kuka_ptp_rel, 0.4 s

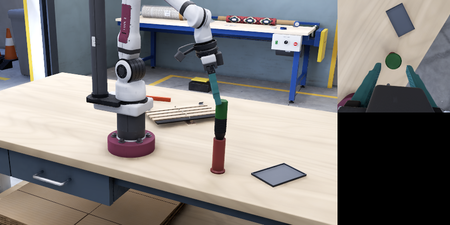R joints 102 -3 122 -3 58 -61, -32 -324 247, 11 -23 -97, -90 -44 0, 54. Camera -1171 -719 600, 85 42 -32, 44 -90 2

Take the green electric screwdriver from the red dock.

PTP_REL {A1 -0.54, A2 1.37, A3 1.28, A4 1.33, A5 -3.21, A6 0.83}
